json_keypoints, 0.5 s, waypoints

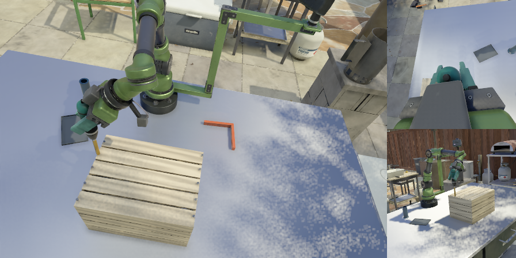R 446 -103 337, 12 -70 -71, -98 -17 0, 39. Camera 820 168 840, -64 1 -77, -13 98 12
{"arm": {"points": [430.9, -19.3, 421.8, 474.9, -97.6, 337.0, 416.8, -107.9, 336.8]}}

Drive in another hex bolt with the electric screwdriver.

{"arm": {"points": [431.1, -19.7, 417.3, 470.1, -98.5, 332.0, 421.7, -107.1, 331.9]}}
